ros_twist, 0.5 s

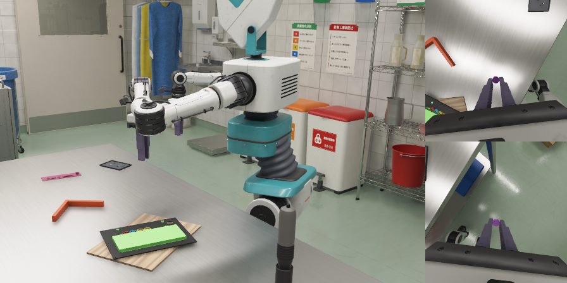R 536 -186 858, 0 1 -100, 11 -99 -1, 20. L 366 306 897, 0 0 -100, 11 -99 0, 20. Base. Camera -625 1582 1400, 47 -84 -27, -87 -49 1

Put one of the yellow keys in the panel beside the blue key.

right_twist: {linear: {x: 0.009, y: 0.026, z: 0.001}, angular: {x: 0.00, y: 0.00, z: 0.04}}
right_gripper: {position: 0.014}
left_twist: {linear: {x: -0.013, y: 0.018, z: -0.001}, angular: {x: 0.00, y: -0.01, z: 0.05}}
left_gripper: {position: 0.014}
cmd_vel: {linear: {x: 0.000, y: 0.000}, angular: {z: 0.615}}
